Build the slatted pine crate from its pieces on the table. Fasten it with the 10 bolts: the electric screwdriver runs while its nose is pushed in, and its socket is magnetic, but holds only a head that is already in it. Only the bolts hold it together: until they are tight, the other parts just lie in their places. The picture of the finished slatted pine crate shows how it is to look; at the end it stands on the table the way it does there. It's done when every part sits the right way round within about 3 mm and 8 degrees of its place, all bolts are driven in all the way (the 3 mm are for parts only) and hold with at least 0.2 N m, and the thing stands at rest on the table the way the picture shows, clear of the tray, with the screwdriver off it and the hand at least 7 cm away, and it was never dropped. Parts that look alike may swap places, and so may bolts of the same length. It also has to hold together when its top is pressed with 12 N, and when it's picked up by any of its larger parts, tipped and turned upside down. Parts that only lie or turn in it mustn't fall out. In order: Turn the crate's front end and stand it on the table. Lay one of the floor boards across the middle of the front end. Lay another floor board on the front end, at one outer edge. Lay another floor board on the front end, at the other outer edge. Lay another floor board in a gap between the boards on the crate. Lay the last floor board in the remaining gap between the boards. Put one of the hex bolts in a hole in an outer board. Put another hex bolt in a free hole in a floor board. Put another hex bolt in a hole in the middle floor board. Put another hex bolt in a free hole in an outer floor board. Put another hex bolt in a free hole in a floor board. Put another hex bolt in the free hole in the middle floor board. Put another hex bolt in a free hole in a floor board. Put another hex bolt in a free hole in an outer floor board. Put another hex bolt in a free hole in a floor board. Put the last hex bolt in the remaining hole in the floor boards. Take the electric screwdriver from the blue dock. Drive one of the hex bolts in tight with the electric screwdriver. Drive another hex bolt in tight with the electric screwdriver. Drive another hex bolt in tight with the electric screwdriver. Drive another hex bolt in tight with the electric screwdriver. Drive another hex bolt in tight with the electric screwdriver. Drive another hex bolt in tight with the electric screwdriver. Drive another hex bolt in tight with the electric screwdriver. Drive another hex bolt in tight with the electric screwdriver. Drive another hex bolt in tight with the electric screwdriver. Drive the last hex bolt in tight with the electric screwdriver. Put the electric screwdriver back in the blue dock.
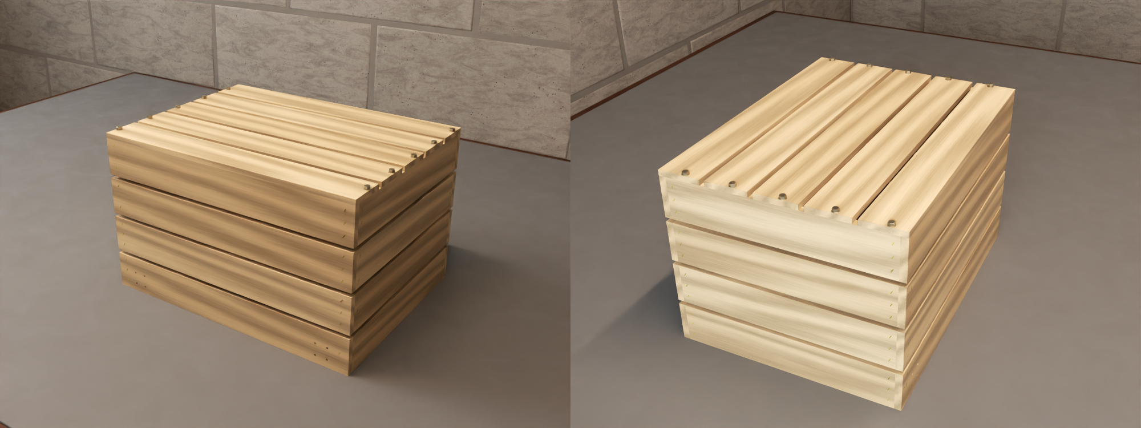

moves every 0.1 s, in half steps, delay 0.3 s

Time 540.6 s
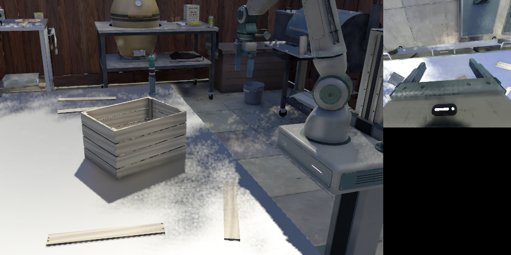C522 R554594637499600500530500405110e592494569

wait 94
R495500496500500500460
R487500490500498500460
R473502478500496500471
R454504462500492500500
R437506450500490500500
R426506443500488500500
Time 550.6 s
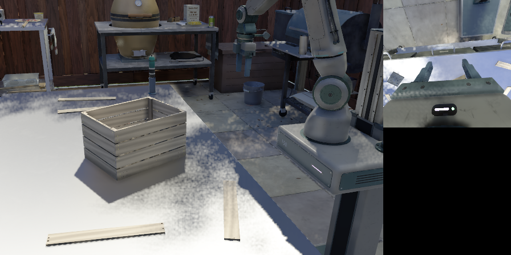C522 R553594636499600500531500405070e592494568

R418506439500488500500
R414508437500488500500
R413510435500486500500
R415510434500486500500
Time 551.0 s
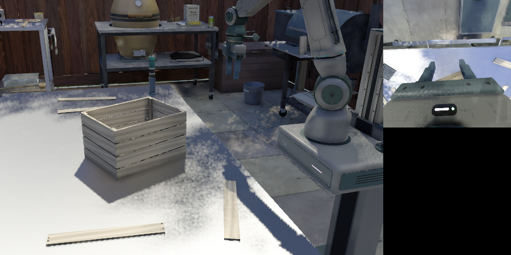C522 R540595627499600500538500407060e589495566

R417508435498488501500
R417506435498488501500
R416506436500486500500
R416506436501486502500
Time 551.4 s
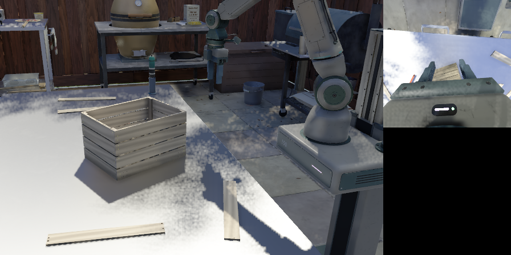C522 R521597613500600500547500411060e581497563

R417508435500488503500
R416508433498488501500
R415508434500486500500
R413506435500486500500
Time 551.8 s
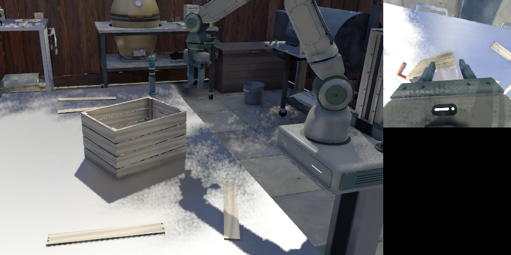C522 R503599600500600500555500416060e572501560

R422506441500488500500
R434506450498490501500
R449506463500492503500
R466504475
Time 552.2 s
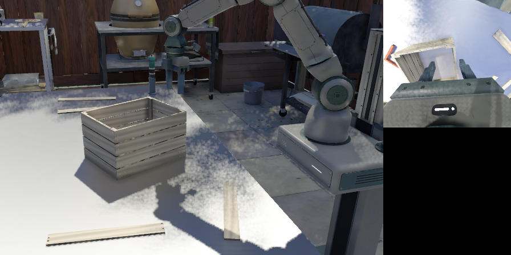C522 R485600586500600499563500422060e561508557

R479502483500496500500
R487500490
R492500493
R496500495
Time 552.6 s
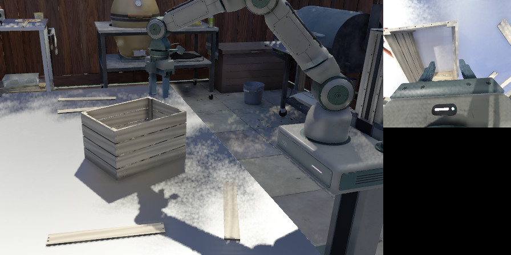C522 R473602577499600499567500426060e554514555

R498500497
hold
hold
hold
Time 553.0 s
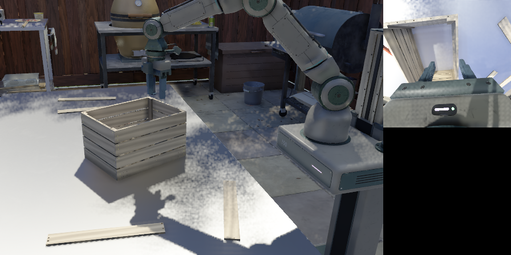C522 R471602575499600499568500427060e552515554

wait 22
R500500500500500500484
R500504493
R499512483e496504485
R496526468500498500500
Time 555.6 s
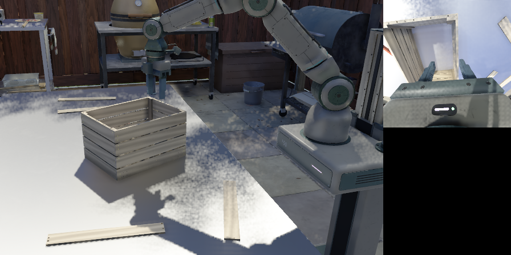C522 R471602575499600499568500427060e552515554

R493540455
R494558449
R497574450
R498582464
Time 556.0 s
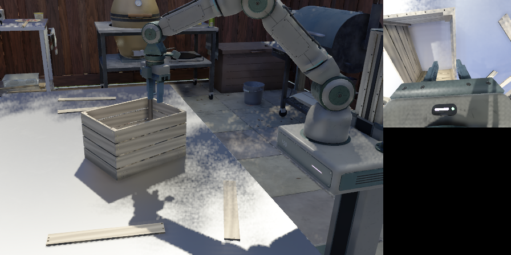C522 R470606570499600499569500427044e551516552

R501582482
R501570494
R502554499
R501536502
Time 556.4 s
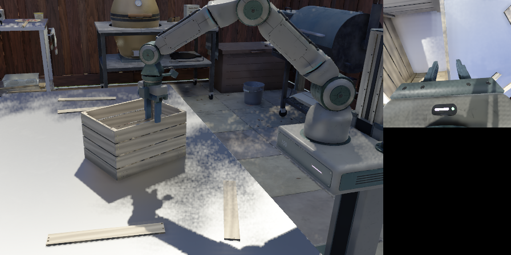C522 R469619562500600499569500427044e547521548

R500524500
R500516500
R500510500
R500504503
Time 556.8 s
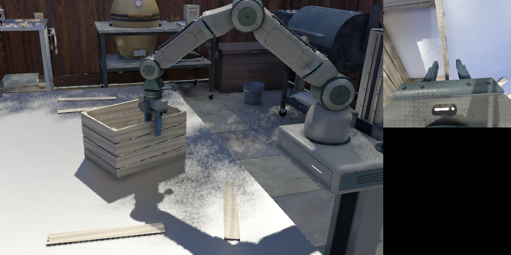C522 R469632561500600499569500427044e543526548

R500504503
hold
hold
R500498500500500500460
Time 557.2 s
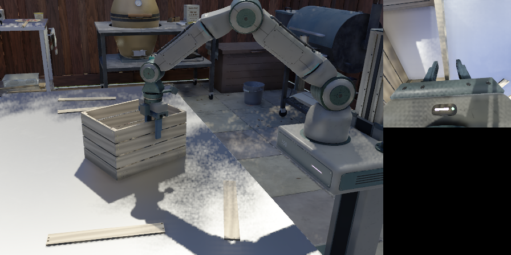C522 R469634562499600499569500427044e542527548

R500498500500500500460
R500500500500500500470
hold
hold
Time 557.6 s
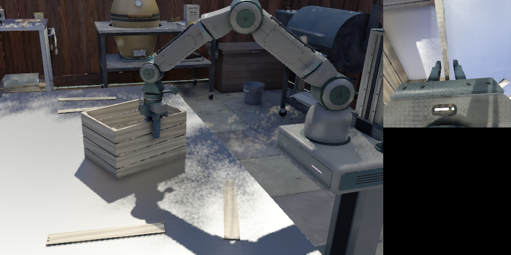C522 R469635562499600499569500427015e541527548

hold
hold
R500500500500500500500
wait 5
R498496501
R498488501
R501478504500498500500
R505470516501492502500
R509464531504482505500
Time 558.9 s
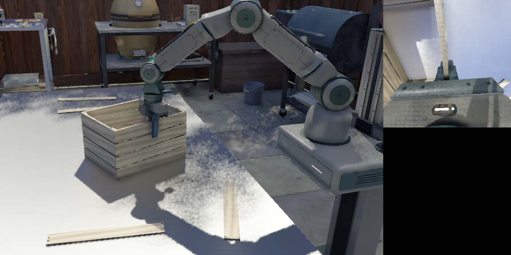C522 R469634561499600499569500427007e542527548

R516472551505470506500
R523484563506464508500
R525494569506462508500
R525494569505462506500
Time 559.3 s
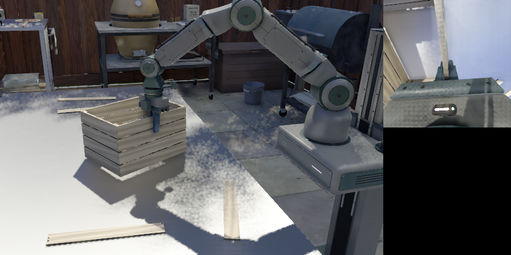C522 R470631564502600497572497431007e543525551

R525494569505460506500
R525494572505460506500
R526492573505460506500
R525492572503460508500e516492543
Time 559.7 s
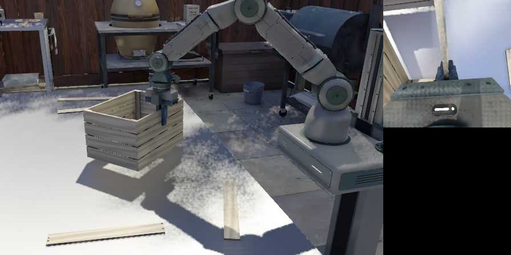C522 R476629578500600498591499458007e547521560

R525494572500460507500
R523496570500460507500
R525496572502460506500
R525494572500460507500
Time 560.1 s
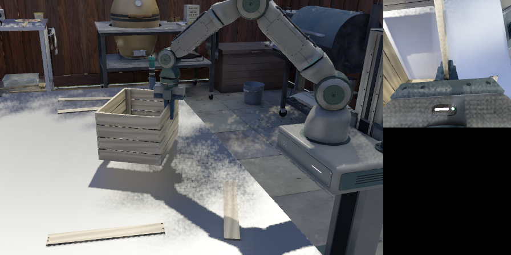C522 R482629594500600500599500489007e550519570

R525494572499460508500
R523492570499460506500
R523492566499460506500
R520496560498464507500e512508539
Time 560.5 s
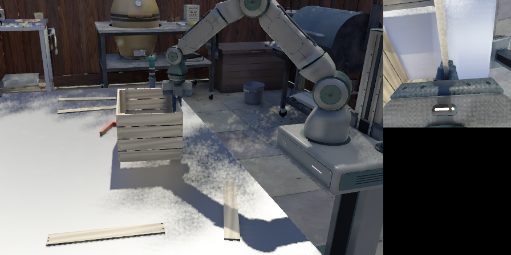C522 R488629609499600500598501522007e554519580

R518504547496476505500
R512510529498486504500
R505514514
R504516505496498505500
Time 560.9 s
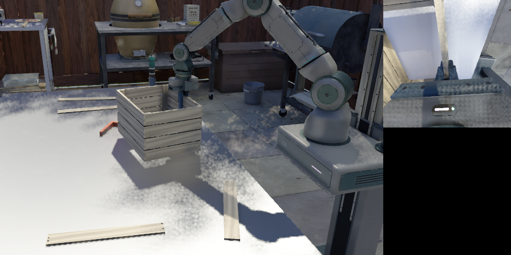C522 R494629624498600500586501551007e558520589

R501512502494498505500
R500506500
R499500498
hold
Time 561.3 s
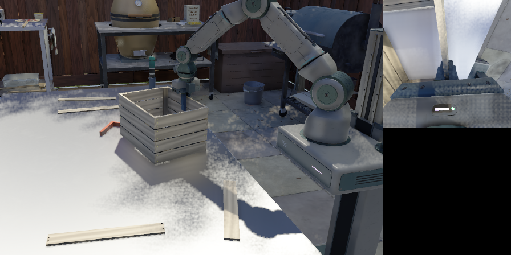C522 R496633628499600501582500557007e558522591

R499498496
hold
R500498497
hold
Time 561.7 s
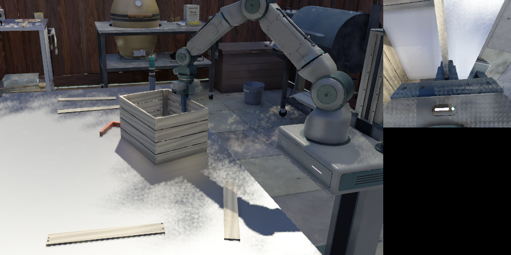C522 R496634628500600499582501558007e557523593

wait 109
R499500498
R499502498
R500504497
R500506497
hold
hold
hold
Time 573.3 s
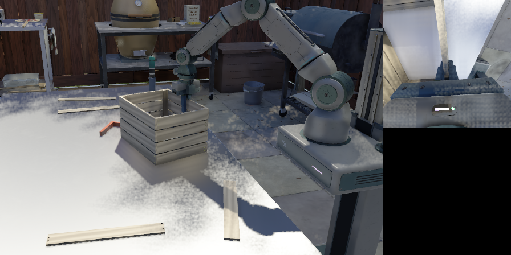C522 R496635629499600499582501558007e557523593

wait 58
R500510497500498500533
hold
hold
hold
hold
R497490500
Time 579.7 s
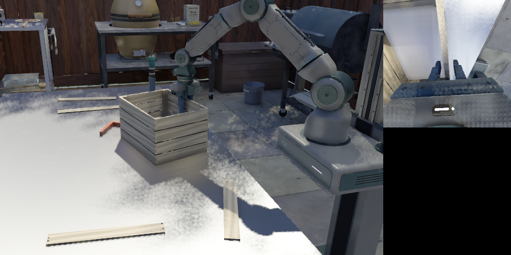C522 R496636628501600500581500558040e556524593

R497476500
R500454500
R502434499500500500530
R502422499
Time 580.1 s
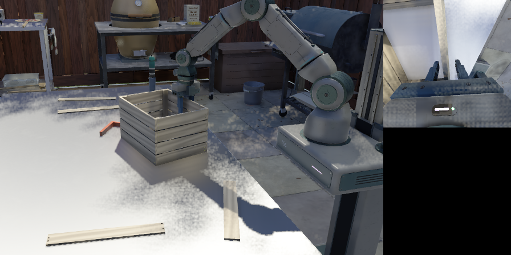C522 R496636628500600499581501558040e557524593

R502424499
R500442500
R500462497500502500500
R508480481500506500500
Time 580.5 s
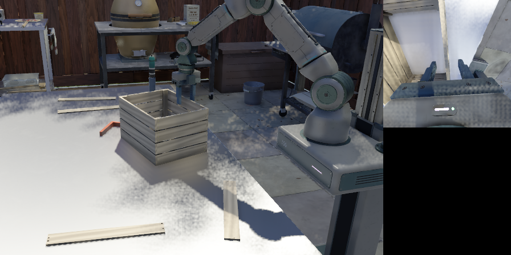C522 R496622628499600499581501559069e561518590

R517492459500508500500
R524494436500510500500
R533494417500512500500
R537494407500514500500
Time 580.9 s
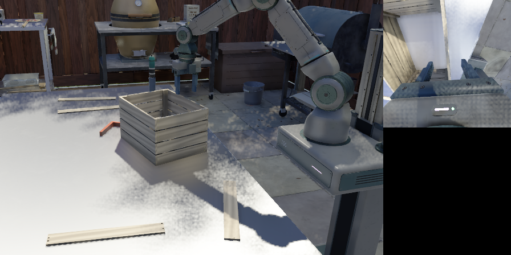C522 R496613626499600499582501557070e565514588

R540496401500516500500
R539498400500516500500
R539500400499516498500
R538504401499514498500
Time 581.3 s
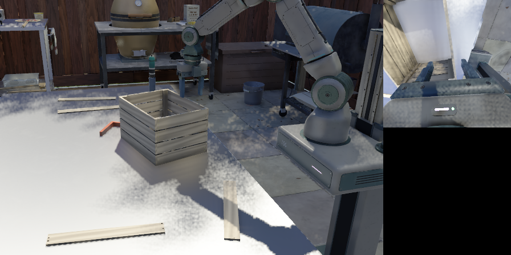C522 R502612610499600499587502549070e571506578

R537510404500514500500
R539514402500516500500
R539518402499516498500
R537524404499516498500
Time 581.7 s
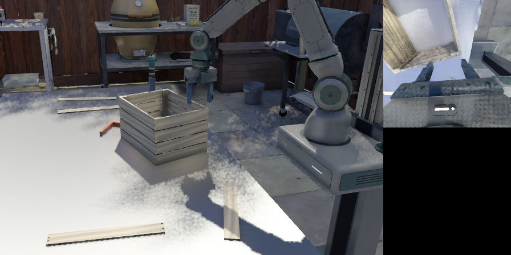C522 R510612588499600499592501539070e578500567

R538528405500516500500
R538534405500516500500
R536542405498516501500
R532550410497516500500
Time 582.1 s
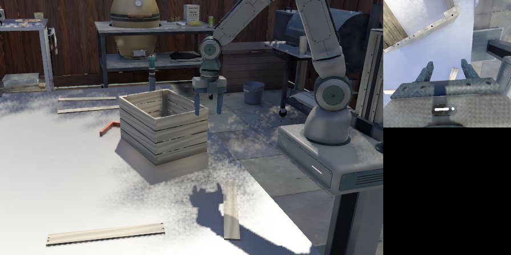C522 R518616567499600500596501527070e582497559

R533554415499516498500
R533558417500516500500
R531562419500516500500
R529562420500516500500
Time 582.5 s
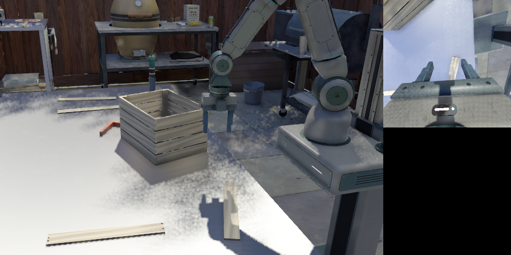C522 R526625547499600499599501515070e581497553

R528562421500514500500
R525556433498512501500
R520550450498510501500
R511540472
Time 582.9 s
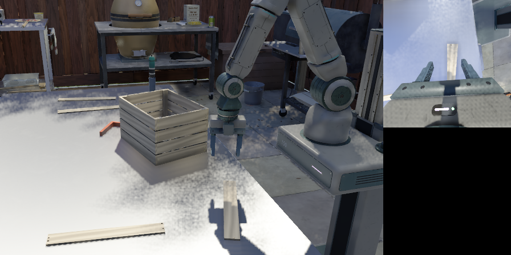C522 R531636531500600500600500504070e572502542

R506532488
R503524498
R503516500
R500510500
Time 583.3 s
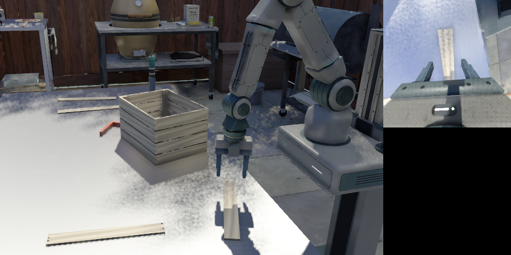C522 R536649518499600500600501496070e565508531

hold
R500502503
hold
hold
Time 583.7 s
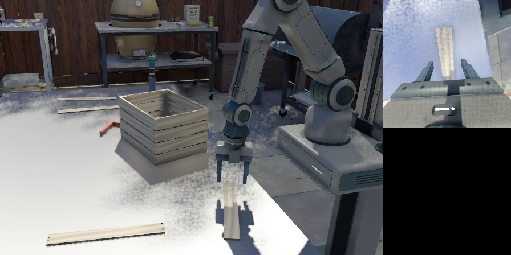C522 R537653517499600500600501496070e562511529

hold
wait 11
R500500500500502500492
R500508497
R499518496
